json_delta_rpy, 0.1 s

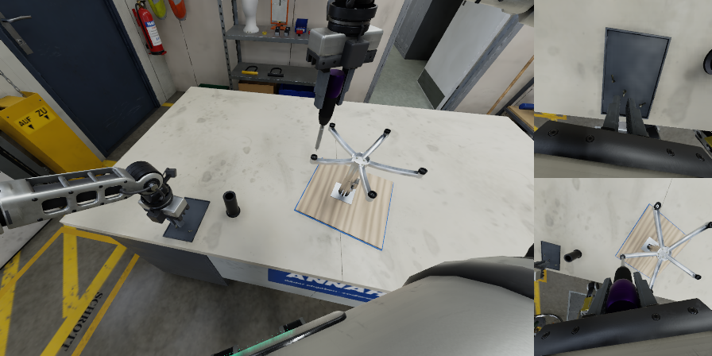R 441 -267 367, 0 0 -100, 0 -100 0, 37. L 461 152 34, 0 0 -100, -56 -83 0, 12. Base. Head -18 50. Camera 114 -24 572, 61 -20 -77, -31 -95 0

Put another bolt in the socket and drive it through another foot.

{"right": {"grip": 0.24}}
